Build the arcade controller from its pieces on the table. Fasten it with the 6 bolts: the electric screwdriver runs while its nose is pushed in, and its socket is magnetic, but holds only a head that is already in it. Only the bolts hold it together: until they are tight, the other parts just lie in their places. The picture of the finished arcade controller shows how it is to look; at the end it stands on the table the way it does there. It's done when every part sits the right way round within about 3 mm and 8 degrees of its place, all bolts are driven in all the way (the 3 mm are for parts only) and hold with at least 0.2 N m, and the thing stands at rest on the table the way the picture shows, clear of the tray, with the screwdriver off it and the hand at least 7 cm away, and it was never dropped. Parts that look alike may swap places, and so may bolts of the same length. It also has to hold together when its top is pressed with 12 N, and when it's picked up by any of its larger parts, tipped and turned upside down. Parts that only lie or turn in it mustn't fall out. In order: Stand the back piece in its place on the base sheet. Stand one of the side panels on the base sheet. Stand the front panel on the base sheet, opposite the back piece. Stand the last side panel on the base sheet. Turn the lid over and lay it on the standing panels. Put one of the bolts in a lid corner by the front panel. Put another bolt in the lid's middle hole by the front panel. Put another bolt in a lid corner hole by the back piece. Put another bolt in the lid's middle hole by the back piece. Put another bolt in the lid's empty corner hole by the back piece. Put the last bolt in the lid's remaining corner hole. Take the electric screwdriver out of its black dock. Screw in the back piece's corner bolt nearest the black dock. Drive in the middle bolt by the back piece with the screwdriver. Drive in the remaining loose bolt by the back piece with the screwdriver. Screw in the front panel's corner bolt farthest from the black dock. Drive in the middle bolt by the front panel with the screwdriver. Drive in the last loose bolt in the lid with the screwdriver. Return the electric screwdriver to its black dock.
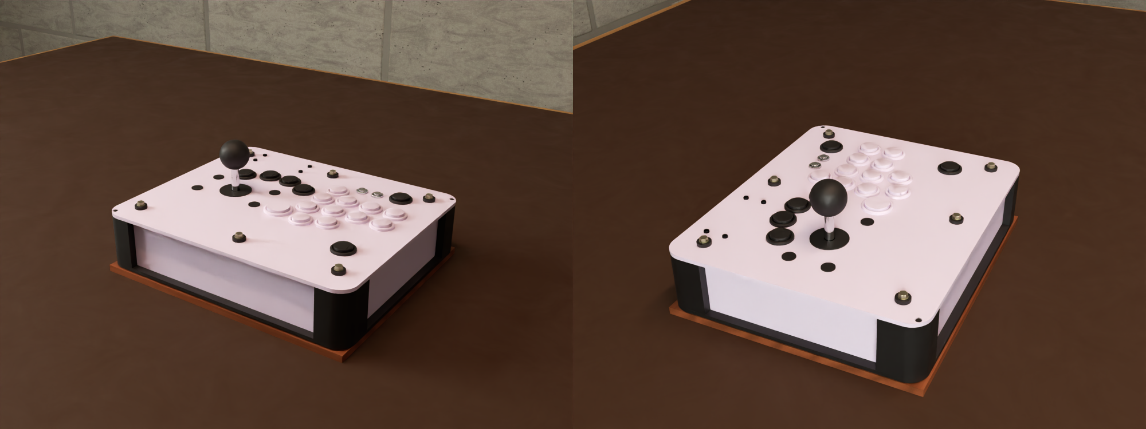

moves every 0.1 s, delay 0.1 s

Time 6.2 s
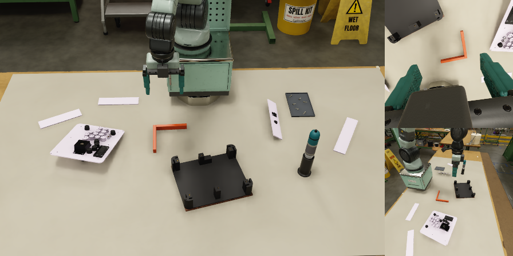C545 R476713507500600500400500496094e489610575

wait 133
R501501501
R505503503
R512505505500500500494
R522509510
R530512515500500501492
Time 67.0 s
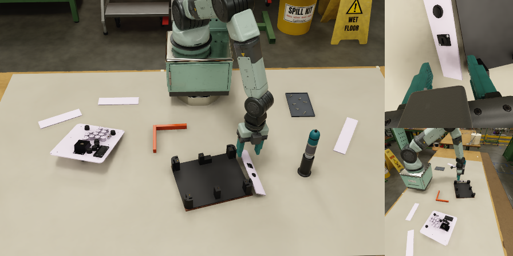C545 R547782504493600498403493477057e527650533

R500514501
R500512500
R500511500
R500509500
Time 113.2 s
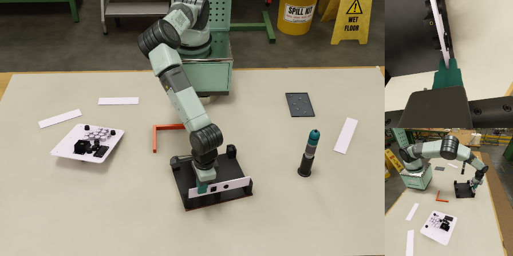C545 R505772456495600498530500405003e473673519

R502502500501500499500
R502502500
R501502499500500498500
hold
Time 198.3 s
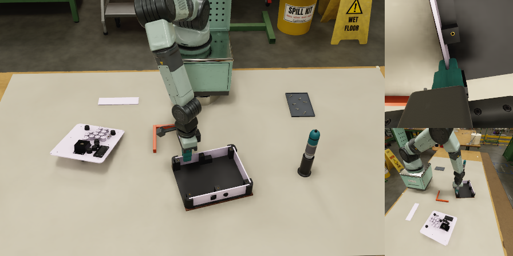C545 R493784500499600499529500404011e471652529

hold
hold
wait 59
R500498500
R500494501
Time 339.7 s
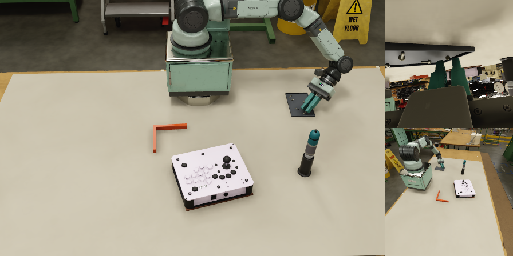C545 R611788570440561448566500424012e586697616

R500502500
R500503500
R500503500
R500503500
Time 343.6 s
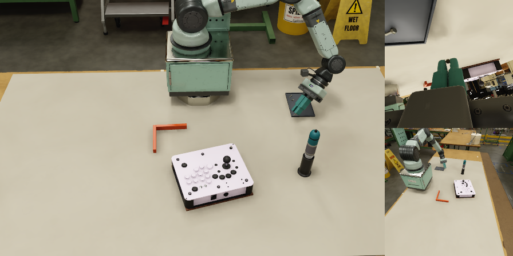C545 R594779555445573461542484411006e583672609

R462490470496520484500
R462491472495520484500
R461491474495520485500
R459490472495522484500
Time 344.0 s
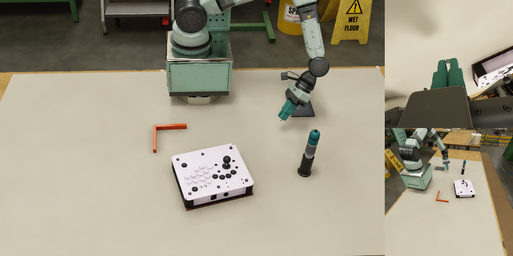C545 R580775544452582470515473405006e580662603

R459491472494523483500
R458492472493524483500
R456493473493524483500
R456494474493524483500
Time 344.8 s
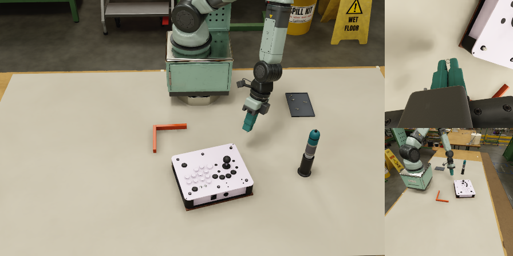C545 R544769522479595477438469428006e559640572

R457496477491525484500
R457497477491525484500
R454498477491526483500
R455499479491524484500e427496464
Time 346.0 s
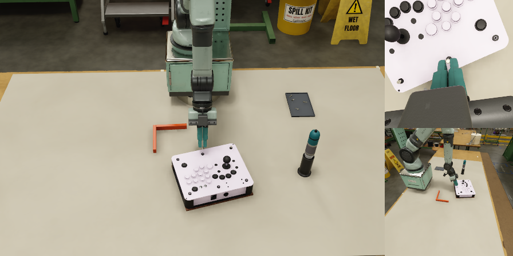C545 R506770503501591459400500497006e503635537

hold
hold
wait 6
R500501500
R500504500
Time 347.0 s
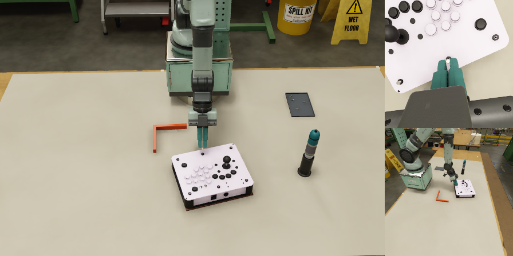C545 R506770503501591459400500498006e503636537

R500506499
R500506499
R500506499
R501506499
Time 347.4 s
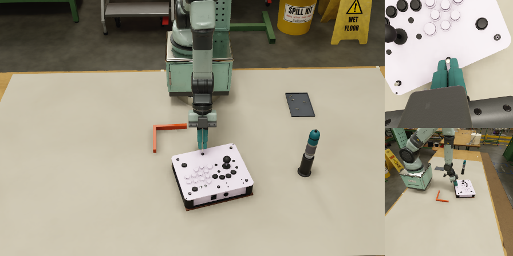C545 R506772502501591459400500498006e503637535

R501506499
R500504500
R499503500
R500503500
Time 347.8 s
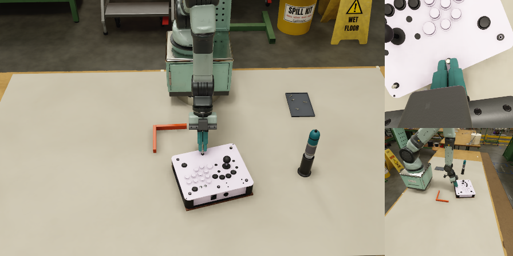C545 R506775502501591459400500498006e503640533

R500503500
R500503500
R500500500
hold
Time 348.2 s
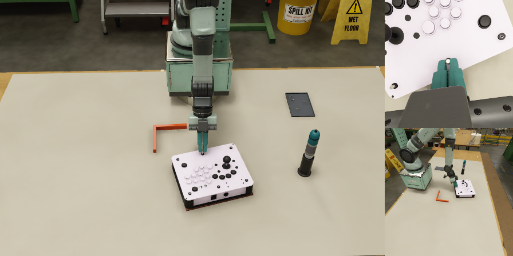C545 R506776502501591459400500498006e504641533

R500498500
hold
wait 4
R500501500
hold
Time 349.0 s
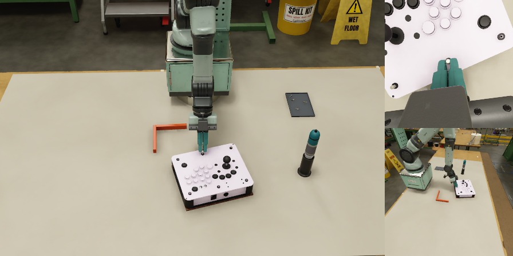C545 R506775502501591459400500498006e504640533

R499501500
hold
hold
R499500499
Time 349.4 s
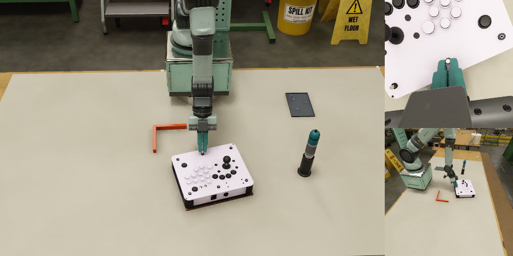C545 R506775502501591459400500497006e503641533

hold
R500500498
hold
hold
R501500499
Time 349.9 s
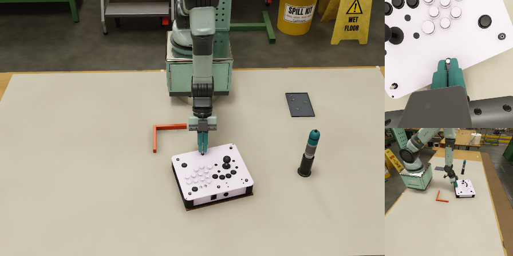C545 R506776502501591459400500498006e503641533

hold
R500500500
R500500501
hold
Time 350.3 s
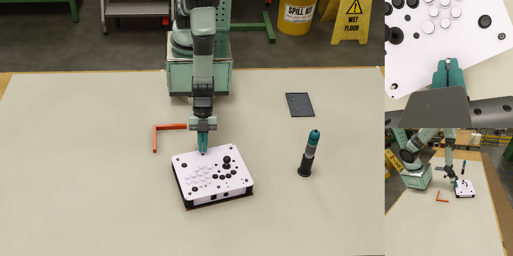C545 R507776502501591459400500498006e504641533

hold
hold
hold
hold
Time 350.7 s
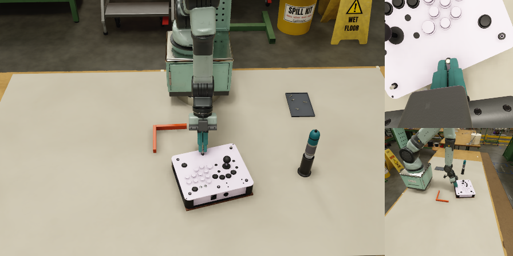C545 R507776502501591459400500498006e504641533

hold
R500501500
hold
R499502500
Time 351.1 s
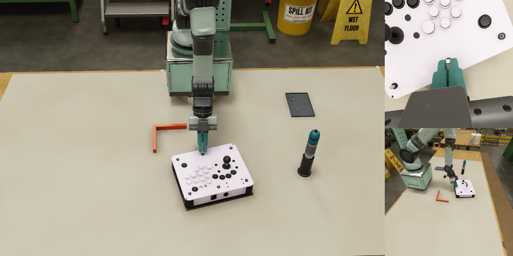C545 R507776502501591459400500498006e504641533

hold
hold
hold
hold
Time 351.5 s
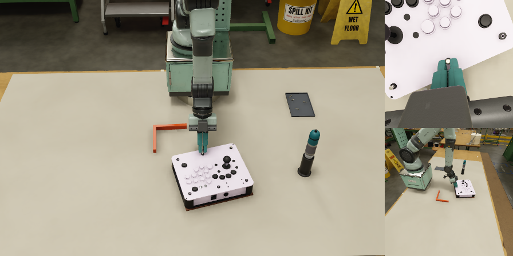C545 R506776502501591459400500497006e503641532

hold
R500500500500500500515
R500500500500500500508
hold
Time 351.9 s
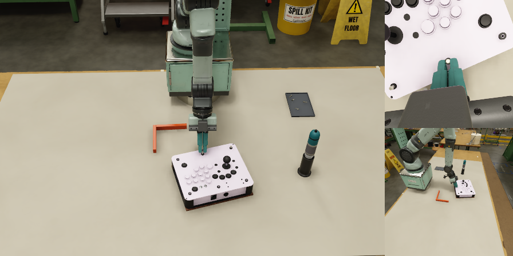C545 R506776502501591459400500497006e503641532

hold
hold
hold
hold
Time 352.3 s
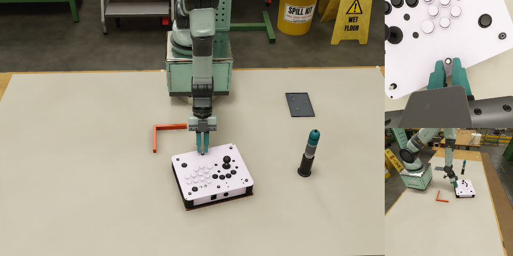C545 R506776502501591459400500497014e503641532

hold
hold
hold
hold
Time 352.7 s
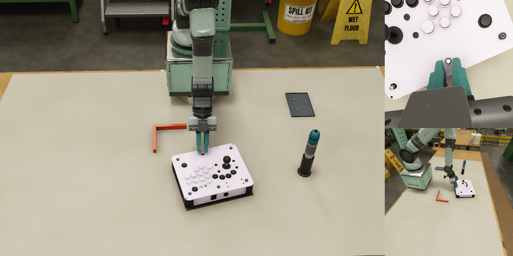C545 R506776502501591459400500497014e503641532

hold
hold
hold
hold
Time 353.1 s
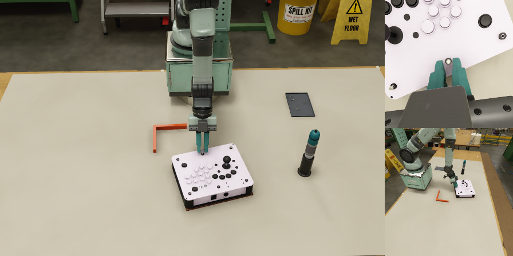C545 R506776502501591459400500497014e503641532

hold
hold
hold
hold
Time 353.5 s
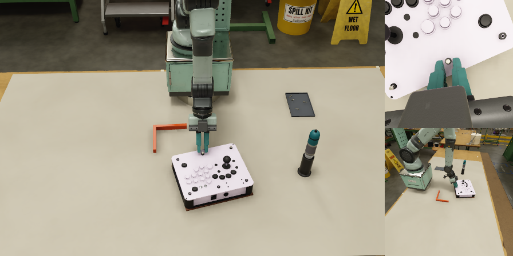C545 R506776502501591459400500497014e503641532

hold
hold
R500498500
R500496500
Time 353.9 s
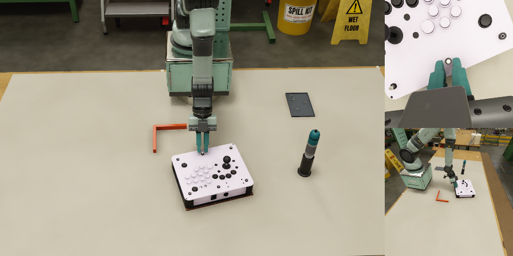C545 R506776502501591459400500497014e503641532

R502493502501499500500
R505491505502499500505
R512491512504497501500
R520492520507495501504
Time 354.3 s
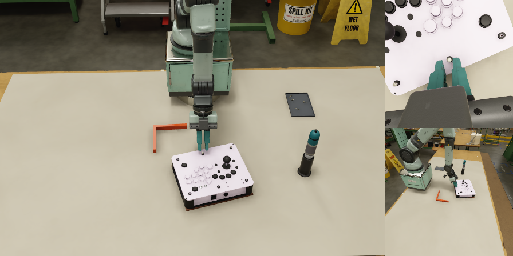C545 R507774503502592460400500497014e504639534

R527496529511493501500
R533500536514492501500
R537503540516490502500
R538504542518489503503
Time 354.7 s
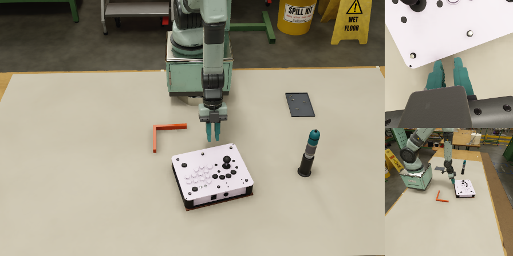C545 R519772516503597476401500486018e516634541

R540504543519488504500
R541504542520488505504
R541504539520488506500
R542505538520487507500
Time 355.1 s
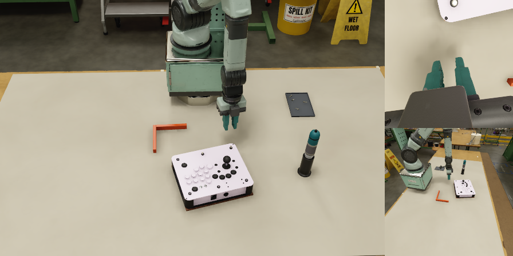C545 R534773532500600499404500472022e528634546

R542505535519487508500
R544505534520487509503
R544506530518488509500
R545507528517489509500
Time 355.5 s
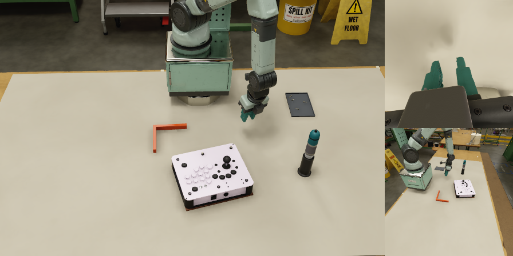C545 R551775546486596525411499454025e546641552

R545505526516489509500
R546504526515490510500
R546503525513490510500
R546504524512491509504
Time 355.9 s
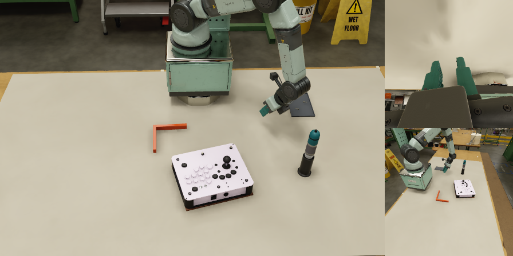C545 R573778559465583544421499439025e563659557

R546504524511492508500
R545504525510492508500
R542504525509493508500
R538505524508494508497
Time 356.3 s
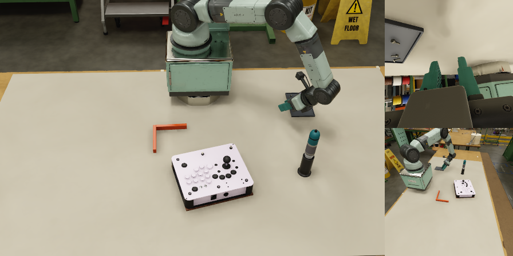C545 R592779569450570550429500430029e574678562

R530506519506495506500
R522507513504496504500
R513507506
R506506503
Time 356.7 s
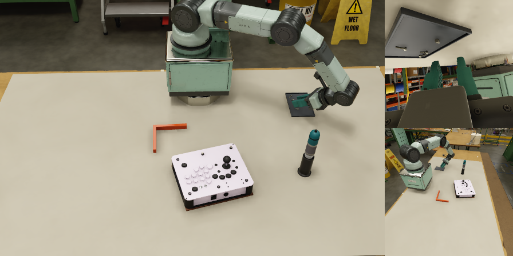C545 R602781576441562552434500425026e578691566

R501503501
hold
hold
hold
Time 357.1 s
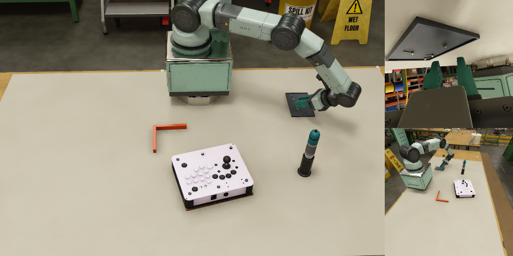C545 R604783577441562552434500425026e579694567

hold
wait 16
R500500500500500500497
R500501500
R500503500500500500494
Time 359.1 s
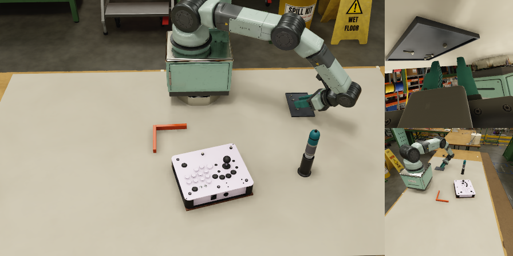C545 R604783576441562552434500425026e579694567

R500505500500500500504
R501505500
R501505500
R500505500500500500495
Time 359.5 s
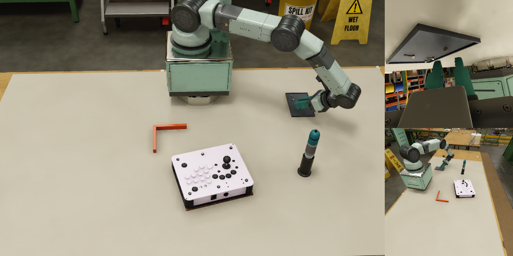C545 R604784576441562552434500425020e579696567

R500505500
R500504500500500500496
R500504501
R499505501
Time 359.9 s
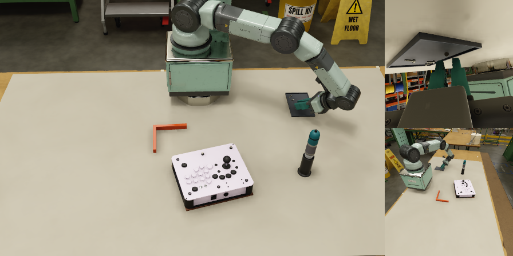C545 R604786577441562552434500425012e579698567

R500504501
R500503500
R500503500
R500503500
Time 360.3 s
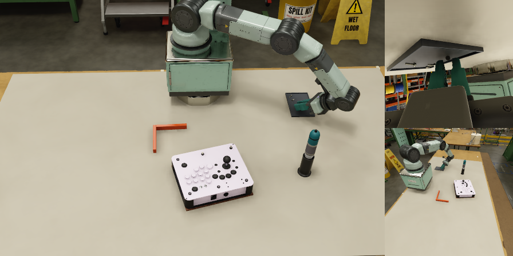C545 R604788577441562552434500425012e579699567

R500503500
R500502500
R500502499
R501502499
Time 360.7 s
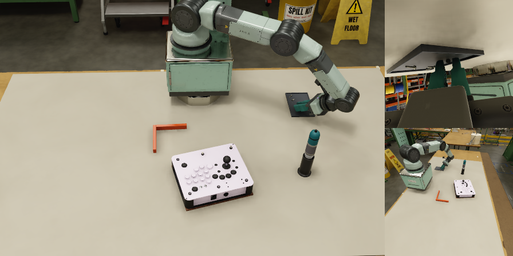C545 R604789577441562552434500425012e579701567

R500500500
hold
hold
hold
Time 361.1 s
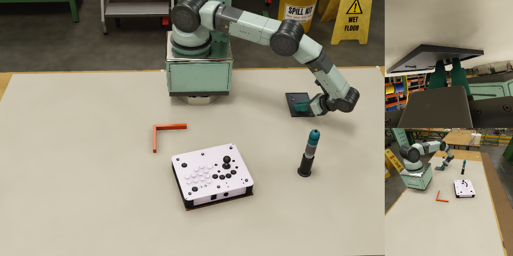C545 R604789577441562552434500425012e579701567

hold
hold
hold
R500500500500500500487
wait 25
R500498500
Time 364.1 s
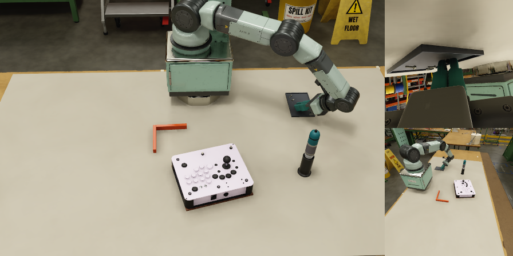C545 R604789577441562552434500425006e579701567

R500496500
R499492497500501499500
R496489493498503499500
R491488485496505497500
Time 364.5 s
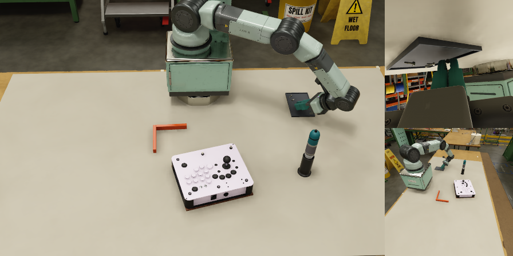C545 R604787576442562552433500426006e579698567

R487488478493507494500
R482489469490509492500
R480491463488511491500
R477492458486513491500
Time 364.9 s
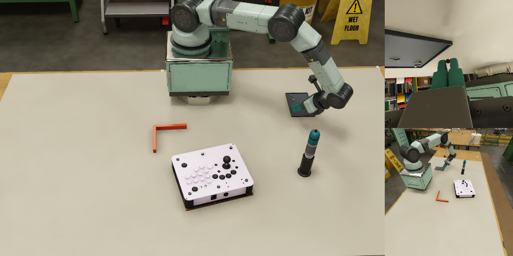C545 R598782566454573550425498434006e575682561

R475492454484514490500
R475491455484514491500
R475491454483514492500
R476491454483514492500
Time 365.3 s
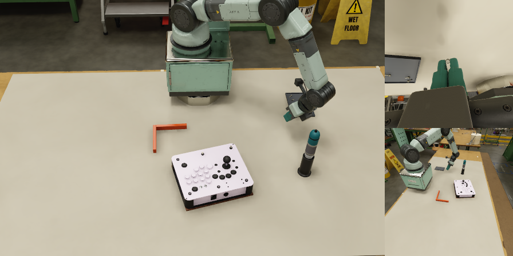C545 R588779547474588540413497451006e565664555

R475492453483515493500
R476493454483514494500
R476492454482514494500
R475491453482514495500
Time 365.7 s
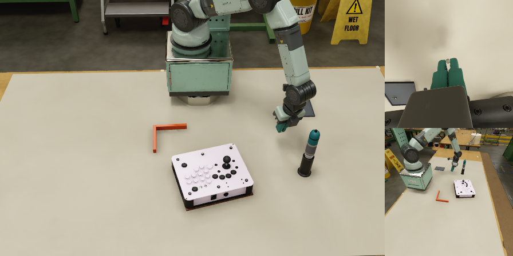C545 R577776528490597521405496470006e555652552

R474491452482514496500
R473492451483514497500
R472493452483513498500
R471493452483513499500
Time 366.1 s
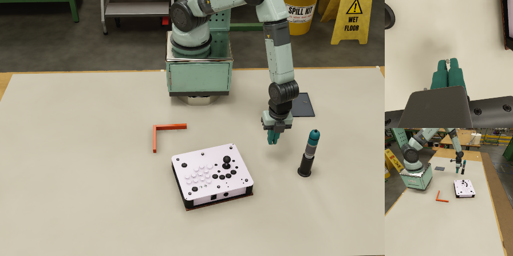C545 R567772508497600498400497491006e549646551

R470494453483513499500
R470494454485512500500
R470494455485511500500
R472495458486510501500
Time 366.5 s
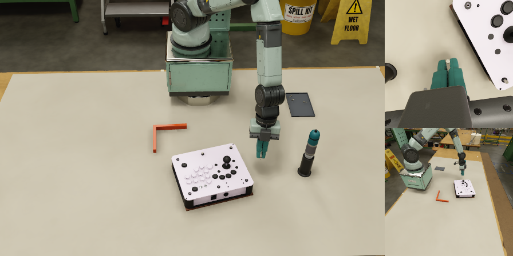C545 R554769489496597476400498509006e547645549

R474497462487509501500
R480500470491507501500
R486504480494505501500
R492505489496503500500
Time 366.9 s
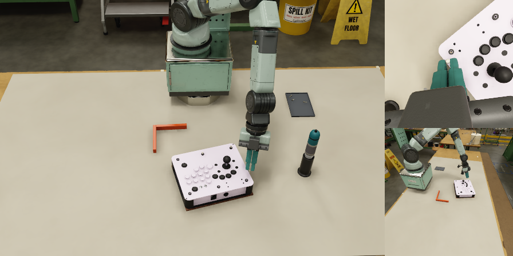C545 R544769474491592461402499522006e548650546

R496506496
R499504499
hold
R500500500
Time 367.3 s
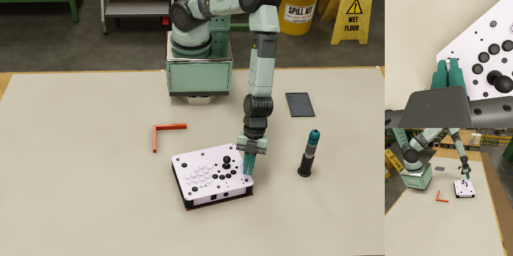C545 R543771473491591460403500523006e548651545

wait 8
R500502500
R500504500
R500506500
R500506501
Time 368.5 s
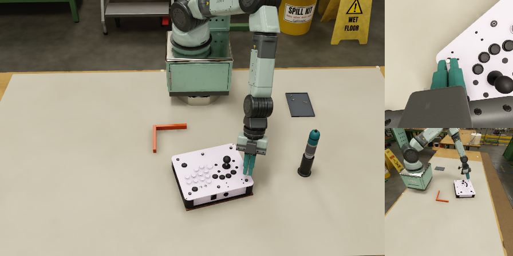C545 R543771473491591460403500523006e548652545

R500506501
R500506500
R500505500
R500503500
